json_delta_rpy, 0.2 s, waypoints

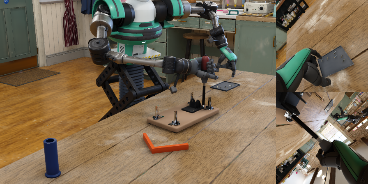R 676 -74 188, 86 51 -6, -51 84 -18, 0, tips 35 64 103, 20 37 69, 5 36 69, -9 31 66, -21 29 65. L 403 307 71, -17 -4 -99, -96 -23 17, 51, tips 15 -1 124, 15 -92 125, 6 -43 74, -10 -41 66, -21 -39 60. Base. Camera 1634 -1264 594, -75 59 -31, 62 78 -1

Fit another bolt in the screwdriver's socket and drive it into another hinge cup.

{"right": {"position": {"x": 3.2, "y": 3.4, "z": 0.5}, "rotation": {"roll": -0.2, "pitch": 0.3, "yaw": 0.0}, "thumb": {"thumb_x": -0.5, "thumb_y": 1.4, "thumb_z": -1.1}, "index": {"index_x": 0.5, "index_y": 6.9, "index_z": -11.9}, "middle": {"middle_x": -0.8, "middle_y": 7.1, "middle_z": -11.9}, "ring": {"ring_x": -1.2, "ring_y": 9.7, "ring_z": -15.1}, "little": {"little_x": -1.0, "little_y": 10.0, "little_z": -17.0}}, "left": {"position": {"x": -0.2, "y": 0.0, "z": 0.1}, "thumb": {"thumb_x": -0.2, "thumb_y": -0.1, "thumb_z": 0.0}, "index": {"index_x": 0.1, "index_y": 0.1, "index_z": 0.0}, "middle": {"middle_x": 0.0, "middle_y": 0.0, "middle_z": 0.1}, "ring": {"ring_x": 0.0, "ring_y": 0.0, "ring_z": -0.5}, "little": {"little_x": 0.3, "little_y": -0.1, "little_z": -0.4}}, "base": {"forward": 0.1, "left": -0.2, "turn_left": 0.0}}
